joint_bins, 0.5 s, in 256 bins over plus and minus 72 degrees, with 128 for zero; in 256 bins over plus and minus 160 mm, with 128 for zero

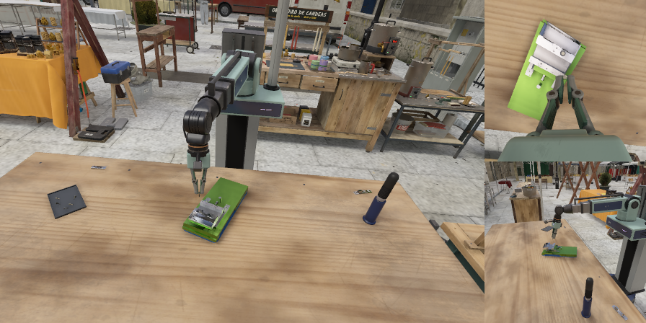R joints 12 85 49 49 5 -72 -24, 645 -113 128, 23 3 -97, 18 -98 1, 6. Torso joints 670. Base. Camera 1270 -1 686, -82 3 -57, -1 100 8

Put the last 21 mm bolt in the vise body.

122 122 125 125 127 140 136 1 128 128 128 128
